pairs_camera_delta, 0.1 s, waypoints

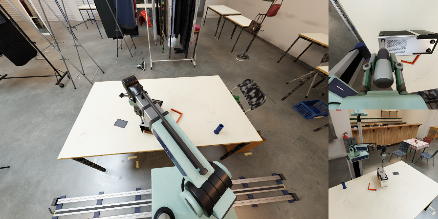R -176 7 759, 2 63 77, 25 -75 61, 34. Base. Camera 1678, 0 -63 -78

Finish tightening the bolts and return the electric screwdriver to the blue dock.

position x=+0 y=+3 z=+4 grip=-34 | base forward=+0 left=+0 turn_left=+0.0
